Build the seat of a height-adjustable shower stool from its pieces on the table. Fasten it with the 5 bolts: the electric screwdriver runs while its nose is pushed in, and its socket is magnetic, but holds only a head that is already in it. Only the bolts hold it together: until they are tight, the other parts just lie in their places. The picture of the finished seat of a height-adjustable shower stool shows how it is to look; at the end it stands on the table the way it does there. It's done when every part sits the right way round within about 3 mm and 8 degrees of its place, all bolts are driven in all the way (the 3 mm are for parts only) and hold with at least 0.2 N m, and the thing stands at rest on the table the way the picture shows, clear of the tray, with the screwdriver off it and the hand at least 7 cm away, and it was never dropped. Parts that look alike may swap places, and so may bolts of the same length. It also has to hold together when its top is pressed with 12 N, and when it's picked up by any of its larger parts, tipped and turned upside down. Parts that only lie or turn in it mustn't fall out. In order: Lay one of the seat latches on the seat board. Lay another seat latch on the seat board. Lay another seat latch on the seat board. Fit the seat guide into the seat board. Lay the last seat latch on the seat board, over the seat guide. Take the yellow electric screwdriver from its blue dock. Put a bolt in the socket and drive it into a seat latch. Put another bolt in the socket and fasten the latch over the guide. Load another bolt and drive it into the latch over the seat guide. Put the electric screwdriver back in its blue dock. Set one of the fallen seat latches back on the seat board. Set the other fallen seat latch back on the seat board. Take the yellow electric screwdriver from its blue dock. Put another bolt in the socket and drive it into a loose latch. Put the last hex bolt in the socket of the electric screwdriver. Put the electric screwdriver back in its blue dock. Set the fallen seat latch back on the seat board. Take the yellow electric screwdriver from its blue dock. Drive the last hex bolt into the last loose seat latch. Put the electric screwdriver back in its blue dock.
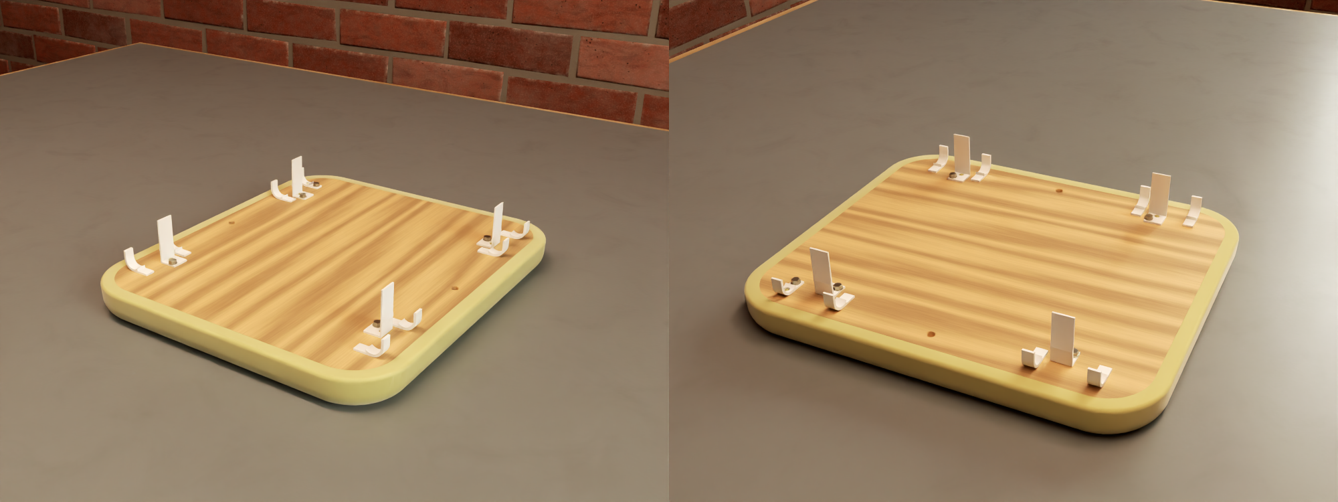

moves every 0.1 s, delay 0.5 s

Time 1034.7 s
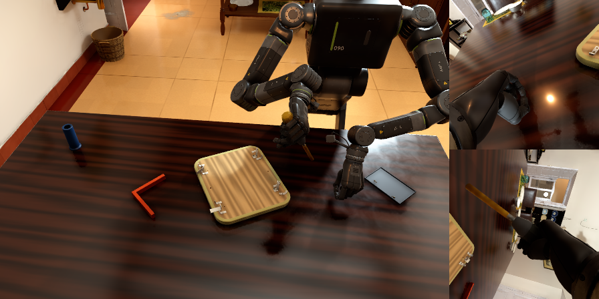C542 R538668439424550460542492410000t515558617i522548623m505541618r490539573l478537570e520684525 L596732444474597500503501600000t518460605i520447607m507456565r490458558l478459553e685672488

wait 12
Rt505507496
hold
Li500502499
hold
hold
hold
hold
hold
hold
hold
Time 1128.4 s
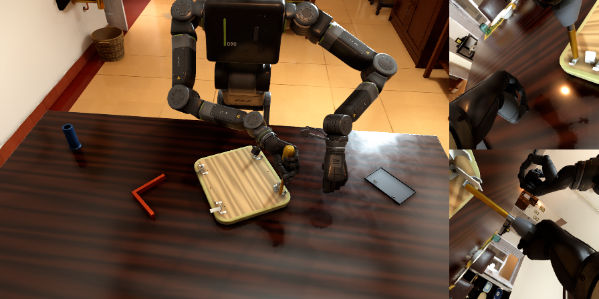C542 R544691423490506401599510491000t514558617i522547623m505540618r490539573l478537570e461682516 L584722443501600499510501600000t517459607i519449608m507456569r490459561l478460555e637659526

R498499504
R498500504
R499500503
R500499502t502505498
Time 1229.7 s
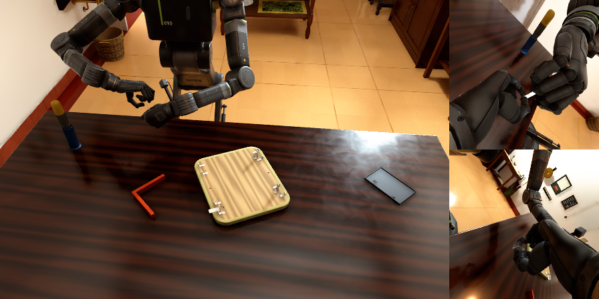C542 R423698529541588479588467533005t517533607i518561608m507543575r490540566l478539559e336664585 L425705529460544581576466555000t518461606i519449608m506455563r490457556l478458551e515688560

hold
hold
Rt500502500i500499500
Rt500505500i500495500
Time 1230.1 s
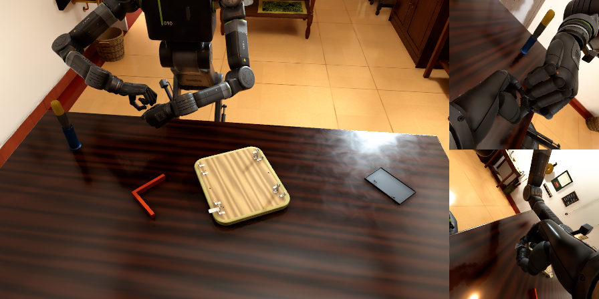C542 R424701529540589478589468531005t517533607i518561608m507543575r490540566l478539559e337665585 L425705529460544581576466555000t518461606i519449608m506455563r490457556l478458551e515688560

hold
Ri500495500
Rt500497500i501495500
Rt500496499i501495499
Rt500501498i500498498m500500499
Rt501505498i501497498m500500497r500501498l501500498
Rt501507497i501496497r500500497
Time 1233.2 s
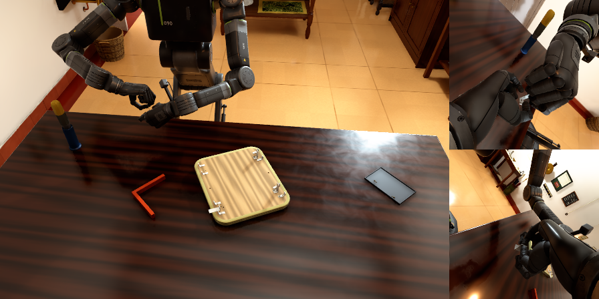C542 R424701529540589478589468531000t518539606i520551607m507545563r490543556l478542551e337665585 L425705529460544581576466555013t517473606i518433608m506456570r490459561l478460555e515688560

Ll501500501
hold
Rt501508496i501492495m500500501l500500501 L502498498
Rt502512493i502488492 L506497492
Rt502513492i502488491 L508497487
Rt503514492i503487491 L508497487
Rm500500499l501500500 L506497491
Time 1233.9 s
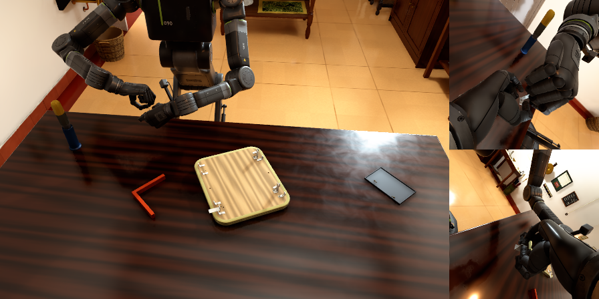C542 R424701529540589478589468531000t518539606i520551607m507545563r490543556l478542551e337665585 L425705529460544581576466555012t517472606i518433608m506456574r490460566l479460559e515688560

L503498496
hold
hold
hold
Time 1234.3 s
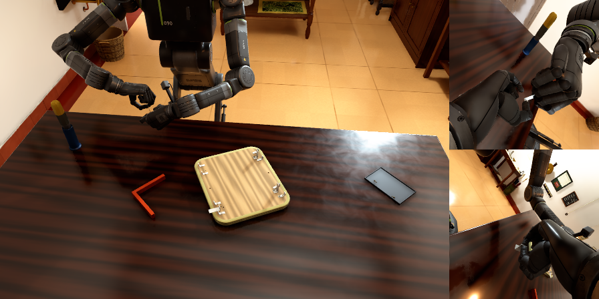C542 R424701529540589478589468531000t517539606i519551607m507545564r490543556l478542551e337665585 L427704525460544581576466555012t517472606i518433608m506456574r490460566l479460559e515687559

hold
hold
hold
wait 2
Ri503487490
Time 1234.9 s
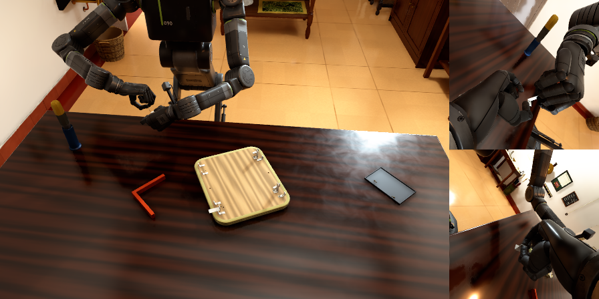C542 R424701529540589478589468531000t517539606i519551608m507545563r490543556l478542551e337665585 L428704523460544581576466555012t517472606i518433608m506456574r490460566l479460559e514685557

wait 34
Rt502513493
hold
hold
hold
hold
hold
hold
hold
hold
hold
hold
hold
hold
hold
hold
hold
hold
hold
hold
hold
hold
hold
hold
hold
hold
Ri503486489
hold
hold
hold
hold
B502503500
B506510500
B512519500
B517529500
B523538500
B528545500
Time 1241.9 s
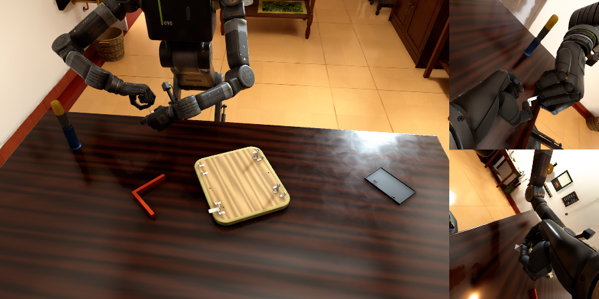C542 R424701529540589478589468531000t517539606i519551608m507545563r490543556l478542551e337665585 L428704523460544581576466555012t517472606i518433608m506456574r490460566l479460559e514685557

B530549500
B532553500
B534556499
B534556499
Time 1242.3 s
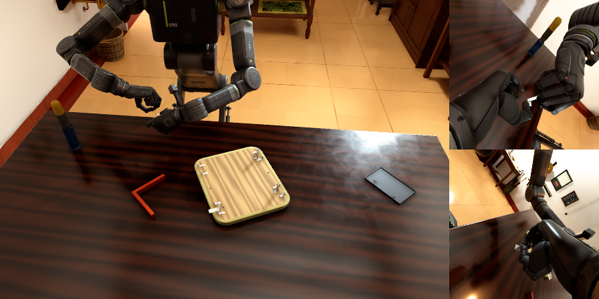C542 R433701522540589478589467531000t517539606i519551608m507545563r490543556l478542551e344665579 L436704517461544581576466555012t517472606i518433608m506456574r490460566l479460559e521685552

B534555500
B532552500
Rt503513493 B529548500
B525541500
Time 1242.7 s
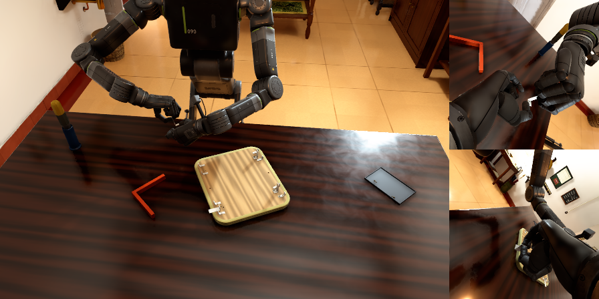C542 R451701508540589478589468531000t517539606i519551608m507545563r490543556l478542551e363665564 L454704503460544581576466555012t517472606i518433608m506456574r490460566l479460559e541685537

B520533500
B515524500
B509515500
hold
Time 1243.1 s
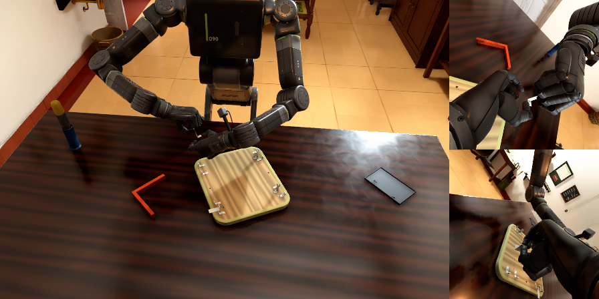C542 R476701489540589478589468531000t517539606i519551608m507545563r490543556l478542551e385665547 L479704484461543581576466555012t517472606i518433608m506456574r490460566l479460559e563685520

hold
hold
hold
hold
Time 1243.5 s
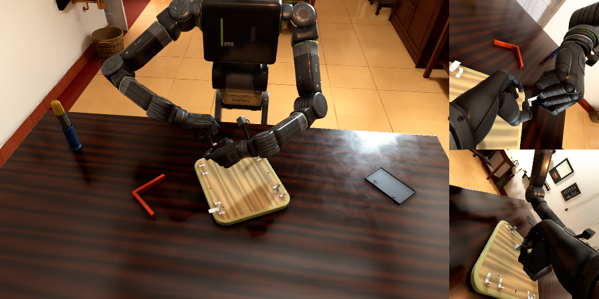C542 R488701480540589478590468531000t517539606i520551608m507545563r490543556l478542551e399665537 L492704474460543581576467555012t517472606i518433608m506456574r490460566l479460559e577686509

hold
hold
hold
hold
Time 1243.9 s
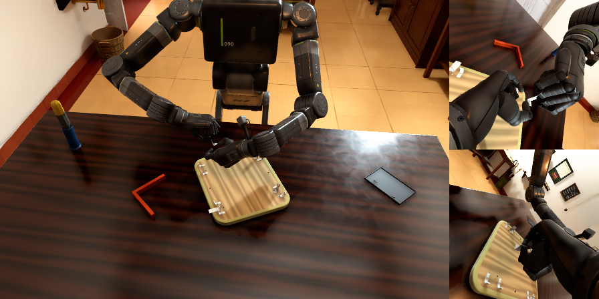C542 R488701480540589478589468531000t517539606i520551608m507545563r490543556l478542551e400665536 L491704475461544581576466555012t517472606i518433608m506456574r490460566l479460559e578686508

hold
hold
hold
hold
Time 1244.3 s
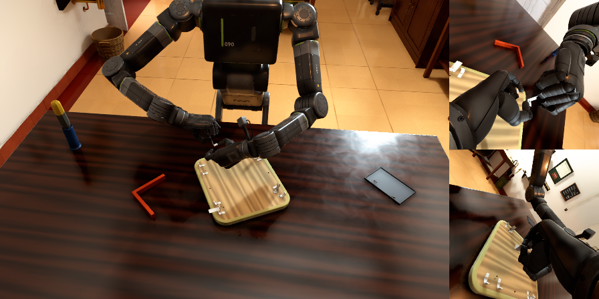C542 R488701479540589478589468531000t517539606i520551608m507545563r490543556l478542551e400665536 L491704474461544581576466555012t517472606i518433608m506456574r490460566l479460559e578685508

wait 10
L502500500498500499500
L505501499494500496500
L508502499490500493500
L511504498487500491500
R499501498502500502500 L511505497485500491500
R496506493505500506500 L511505497485500491500
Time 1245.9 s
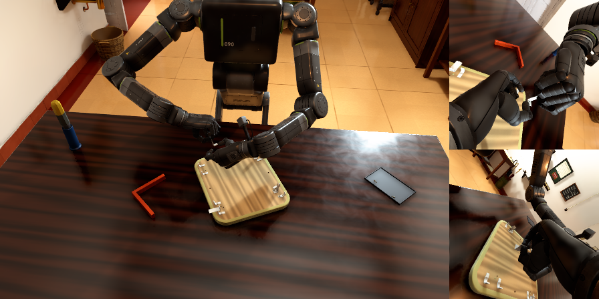C542 R488701480540589478589468531000t517539606i520551608m507545563r490543556l478542551e400665536 L491704474461544581576466555012t517472606i518433608m506456574r490460566l479460559e578685508

R495511488508501510500 L511505498485500490500
R494515484511501513500 L511506499485499490500
R493516483512501515500 L510506499484499490500
R493517483512500515500 L510506499485500490500
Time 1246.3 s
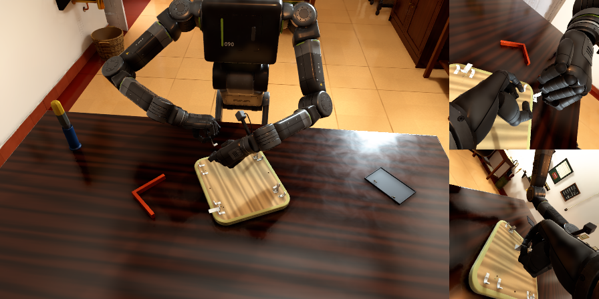C542 R488701480540589478589468531000t517539606i520551608m507545563r490543556l478542551e400665536 L495706473466560573573467560012t517472606i518433608m506456574r490460566l479460559e582684507

R494519485510500514500 L511505498485500490500
R495522489508501511500 L511505498485500490500
R497523494505501507500 L511506498485500490500
R499521499 L510507499485500490500
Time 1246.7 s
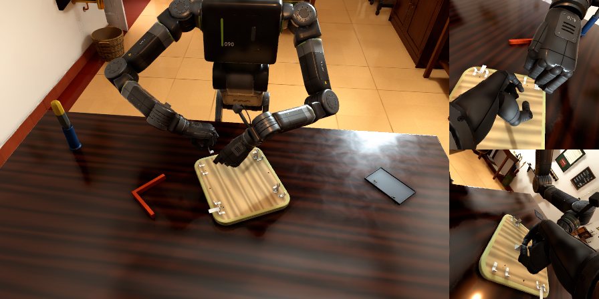C542 R485707474526596491594478526000t517539606i520551608m507545563r490543556l478542551e405663529 L499709471476578557568472568012t517472606i518433608m506456574r490460566l479460559e587683507

R500515501 L509507499485500490500
L509507499485500490500
L510507498485500490500
R501499501 L510507498485500490500
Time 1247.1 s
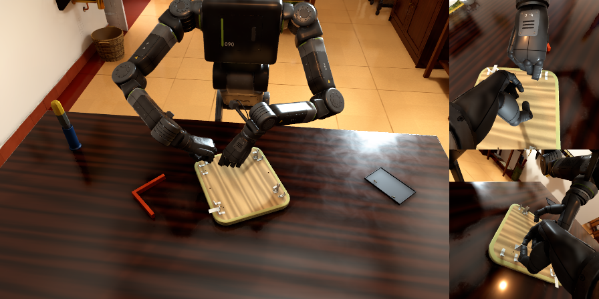C542 R481716469508600505597491523000t517539606i520551608m507545563r490543556l478542551e414662519 L504713469488592538564478574012t517472606i518433608m506456574r490460566l479460559e591681507

L510508499485499490500
L510508499485499490500
L510508499485500490500
L510507499485500490500
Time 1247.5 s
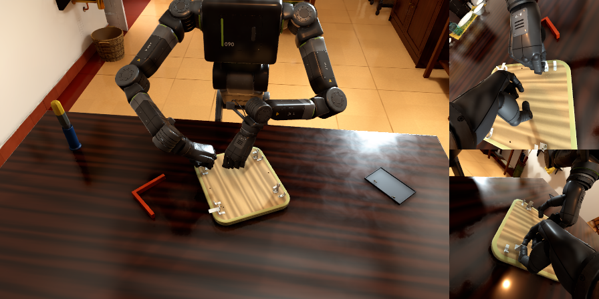C542 R481721469507600505597492523000t517539606i520551608m507545563r490543556l478542551e417664519 L509716468502599517561485578012t517472606i518433608m506456574r490460566l479460559e593681508

L508506499488500492500
L505504500491500494500
L503502500494500496500
hold
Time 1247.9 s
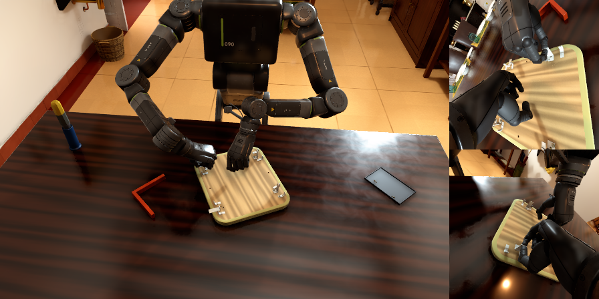C542 R481721469507600505597492523000t517539606i520551608m507545563r490543556l478542551e417664519 L513719466516599495559494581012t517472606i518433608m506456574r490460566l479460559e594682509

hold
hold
hold
hold
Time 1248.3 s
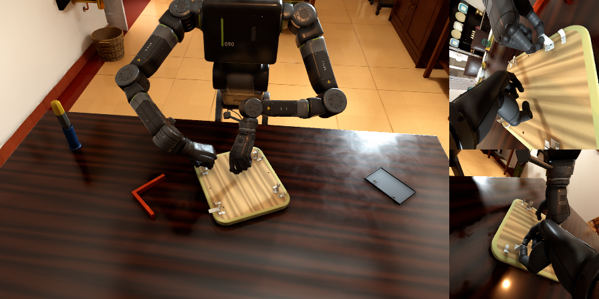C542 R481721469507600505597492523000t517539606i520551608m507545563r490543556l478542551e417664519 L516722465527594480558501581012t517472606i518433608m506456574r490460566l479460559e595683510

hold
hold
hold
hold
hold
hold
hold
hold
Ri503486488
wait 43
Rt502513494
hold
hold
Rt503512494
hold
hold
R501501500
R501502500
hold
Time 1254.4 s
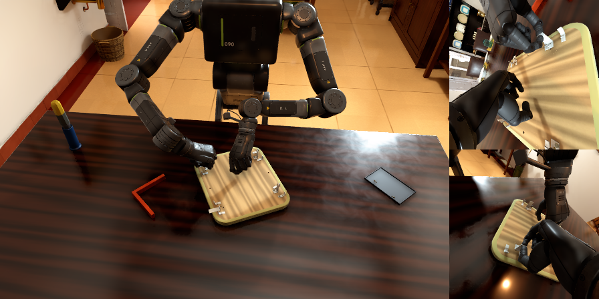C542 R481721469507600505597492523000t517539607i520551608m507545563r490543556l478542551e417664519 L516722465527594479558501581012t517472606i518433608m506456574r490460566l479460559e594683510

hold
hold
hold
hold
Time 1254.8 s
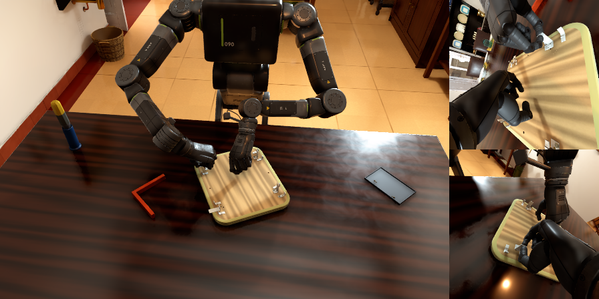C542 R481722469507600505597492523000t517539607i520551608m507545563r490543556l478542551e417664519 L516722465527594479558501581012t517472606i518433608m506456574r490460566l479460559e594683510

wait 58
R500500500500501500500
R500501500
R500501501
R501500501
hold
R500500500
R500501500
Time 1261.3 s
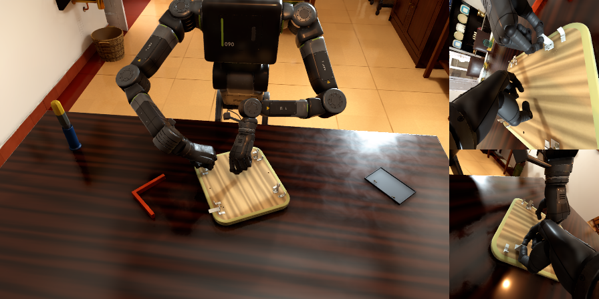C542 R481722469507600505597492522000t517539607i520551608m507545563r490543556l478542551e417664519 L516722465527594479558501581012t517472606i518433608m506456574r490460566l479460559e594683510

hold
R501500502
hold
R500500501
R500500501
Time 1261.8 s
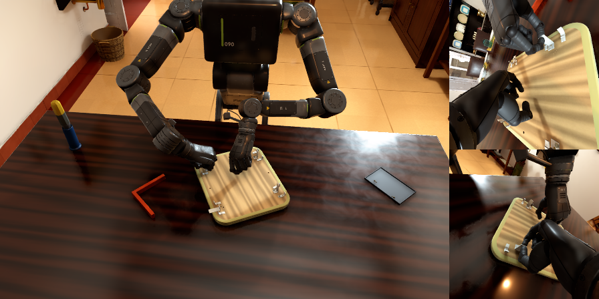C542 R481723468507600505597492522000t517539607i520551608m507545563r490543556l478542551e417665519 L516722465527594479558501581012t517472606i518433608m506456574r490460566l479460559e594683510

hold
R500501500
hold
hold
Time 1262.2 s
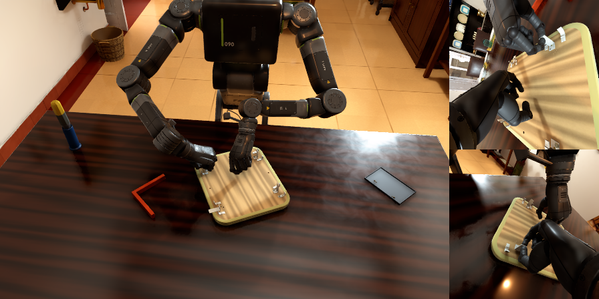C542 R481724469507600505597492522000t517539607i520551608m507545563r490543556l478542551e417665519 L516722465527594479558501581012t517472606i518433608m506456574r490460566l479460559e594683510

hold
hold
hold
hold
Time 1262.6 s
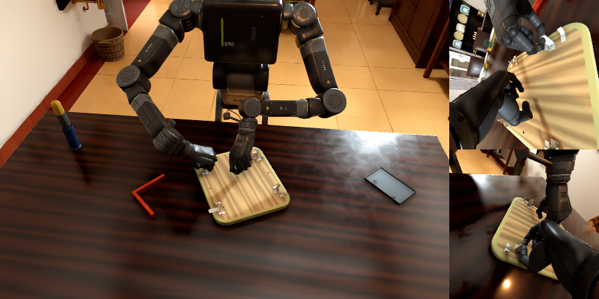C542 R481724469507600505597492522000t518539607i520551607m507545563r490543556l478542551e417665519 L516722465527594479558501581012t517472606i518433608m506456574r490460566l479460559e594683510

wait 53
Ri503487489
Rt502509496i502489491
Rt502506498i502492494
Rt501503499i501496498
Rt500500499i501500500
Rt500499500i500501500
Rt500498500i500502500
R501499502t500497500i499503500
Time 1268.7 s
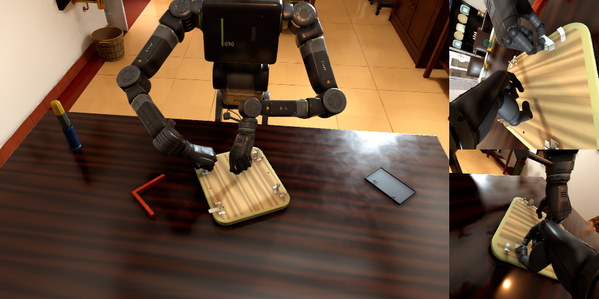C542 R481724468507600505597492522000t518539607i520551607m507545563r490543556l478542551e418665519 L516722465527594479558501581012t517472606i518433608m506456574r490460566l479460559e594683510

Rt500498500
Ri499504500m500499503r500499502l500499501
Ri499504500m500499506r500497503l500500503
Rt500497500i499507500m499500507r500498506l500499504
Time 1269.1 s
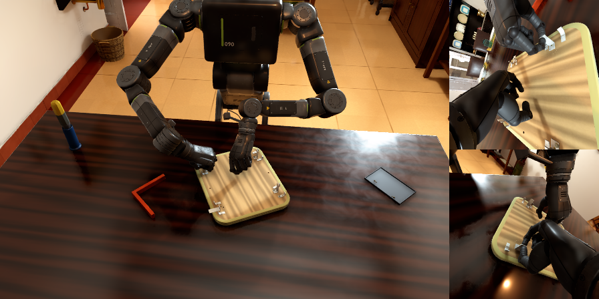C542 R481724468507600505597492522000t518538606i520551608m507545563r490543556l478542551e418665519 L516722465527594479558501581012t517472606i518433608m506456574r490460566l479460559e594683510

Rm499500506r500499504l501497504
Rm500500505l501498504
Rr500500502l500499504
Rm500500502
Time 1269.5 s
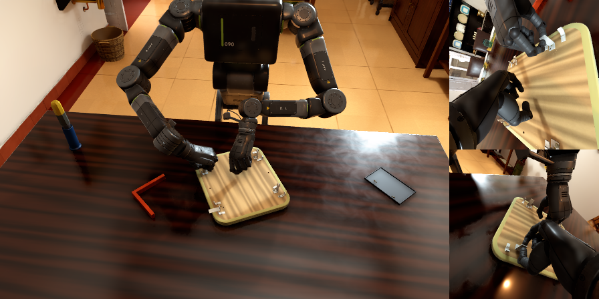C542 R481724469507600505597492522000t518535606i519555607m507544563r490543556l478541551e417665519 L516722465527594479558501581012t517472606i518433608m506456574r490460566l479460559e594683510

Rr500500502
Rm500500501r500500502
Rm500500501r500500502
hold
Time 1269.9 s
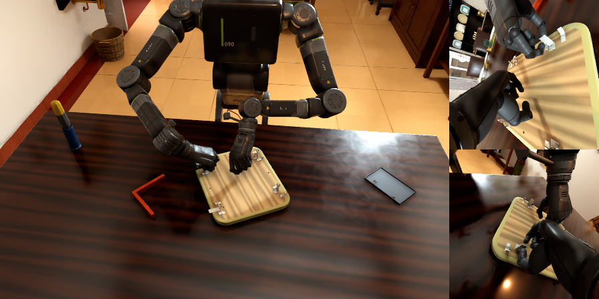C542 R481724469507600505597492522005t517533606i518562608m506544572r490540562l479539557e417665519 L516722465527594479558501581012t517472606i518433608m506456574r490460566l479460559e594683510

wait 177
R500498500e499496498 L500499499
R500490500 L497499491497504499500i500501500
R498481500 L492498481494508497500i499500500e496492491
R490478502 L488497474491511496500t500497499i500503499
R481478503 L484496469489513496500t501493498i501506498m500500497r500500497l500500498
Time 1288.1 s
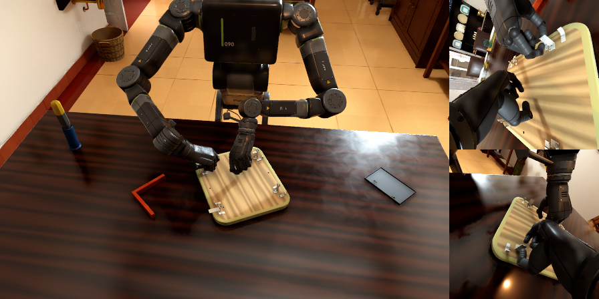C542 R481724469507600505597492522006t517532606i518562608m506543574r490540565l478539559e417665519 L516722465527594479558501581012t517472606i518433608m506456574r490460566l479460559e594683510

R474479504 L483497467488514496500t501489496i502510496
R472479504 L484496465488514496500t501490496i502509496m500500497r500500497l501500497
R476483503 L485496466488514497500t501494498i501506498m500500497r500500497e492489489
R484488502 L486496465488514497500t499507504i498494504m500500503r500500503l500501503
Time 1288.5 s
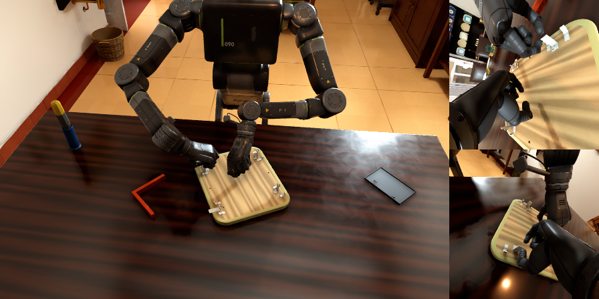C542 R480719468507600505597492522006t517532606i518562608m506543574r490540565l478539559e416663519 L514722459528592471564504576012t517472606i517434608m506456574r490460566l479460559e593682509

R492494501 L487497465488514496500m500500502r500499503l500500502
R498497501500500501500 L486498466488514496500t499506503i499495503m500500502r500499503l500500502
L487498467489514496500m500500502r500500501l500500501
L488497469489513497500
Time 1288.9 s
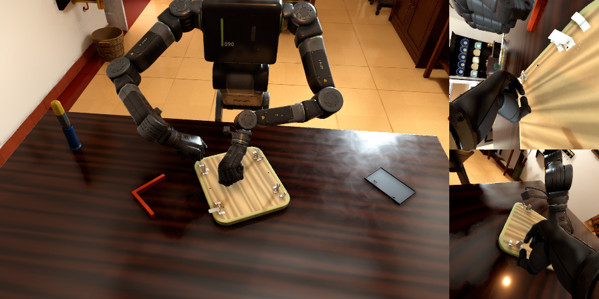C542 R469711470507600505597492522006t517532606i518562608m506543574r490540565l478539559e409659522 L507720444526583451579511561000t518461602i519444603m506456570r490460562l479460556e589678504

L491497476491510498500l500500501
L494498485494508498500
L498498493
hold
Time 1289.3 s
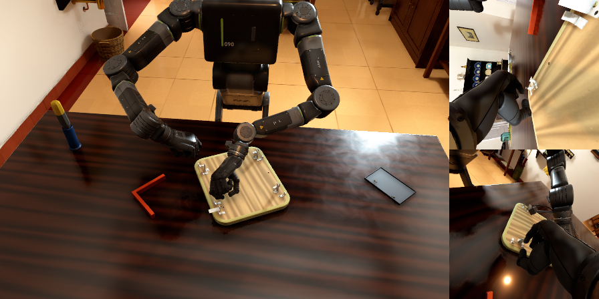C542 R466709470507600505597492522006t517532606i518562608m506543574r490540565l478539559e407657523 L501720428520572434590514542005t517468606i518438608m506456572r490459565l479461558e584674500

hold
hold
hold
hold
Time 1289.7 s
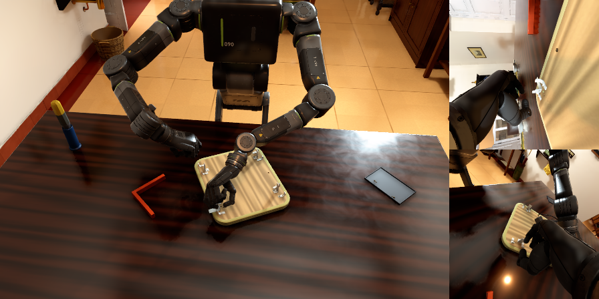C542 R466709470506600505597493522006t517532606i518562608m506543574r490540565l478539559e407657523 L497719419513564424595514528005t517468606i518438608m506457574r490460566l479461560e580672497

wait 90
L500500505
L498502514499499501500
L497505519499498501500e501510507
L497509517
L498510509
L499512504
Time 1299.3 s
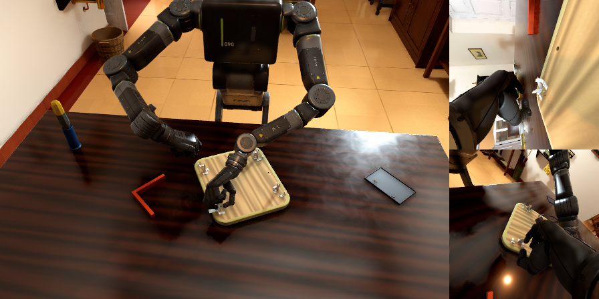C542 R466709470506600505597493522006t517532606i518562608m506543574r490540565l478539559e407657523 L497719418512564424595514527005t517468606i518438608m506457574r490460566l479461560e580671497

L500508501
L501505501
hold
hold
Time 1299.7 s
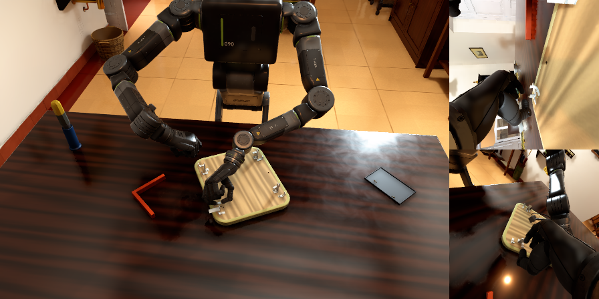C542 R466709470506600505597493522006t517532606i518562608m506543574r490540565l478539559e407657523 L495722425513563424595515529005t517468606i518438608m506457574r490460566l479461560e580675500

hold
hold
hold
L501499501
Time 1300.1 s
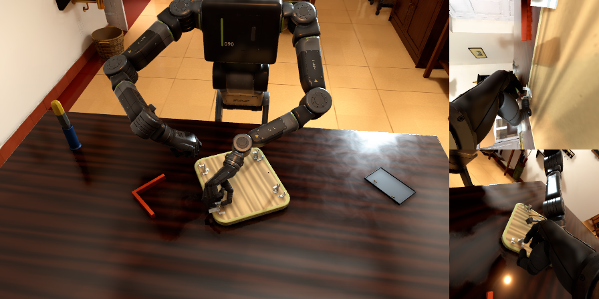C542 R466709470506600505597493522006t517532606i518562608m506543574r490540565l478539559e407657523 L495725425513563424595515529005t517468606i518438608m506457574r490460566l479461560e579677501

L500500501
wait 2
Lt500499500i500501500
Lt500495500i500505500
hold
Li501505500
Li501505500
Li501505500
Lt500499500i500505500
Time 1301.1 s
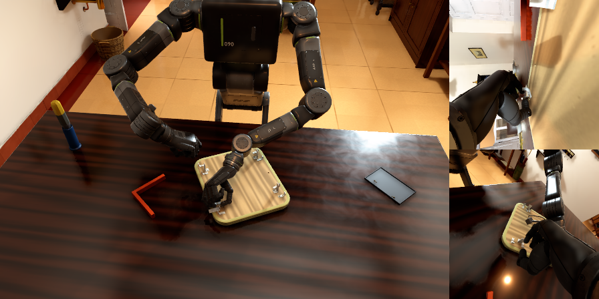C542 R466709470506600505597493522006t517532606i518562608m506543574r490540565l478539559e407657523 L495725425513563424595515529005t517468606i518438608m506457574r490460566l479461560e579677501

Lt500498500
Lt500496500
Lt500499499i500502498
L501499501t501497498i501504497m500500498r500500498l500500498
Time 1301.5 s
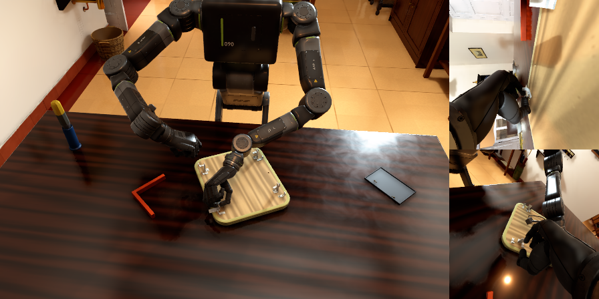C542 R466709470506600505597493522006t517532606i518562608m506543574r490540565l478539559e407657523 L495725425513563424595515529000t517463606i519444608m506457574r490460566l479461560e579677501

Lt501495496i501507495m500500497r500500497
Li501506497m500500497r500500497l501500497
Lm500500497r500500497
Lm500500497r500500497l501499498
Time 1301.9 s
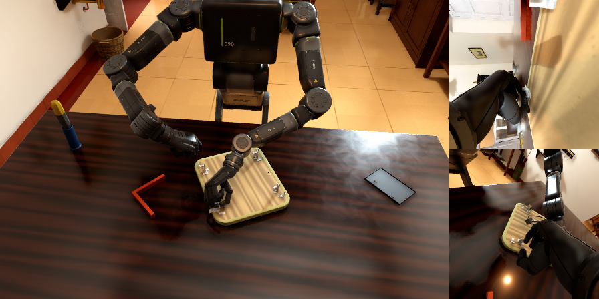C542 R466709470506600505597493522006t517532606i518562608m506543574r490540565l478539559e407657523 L495725425513563424595515529000t517462607i519448609m507457574r490460566l479461560e579677501

Lt501494497m500500497r500500497l500500498
Lm500500497r500500497l500500498
L501496501m500500497l500500498
L501489501m500500497r500499497l500499498
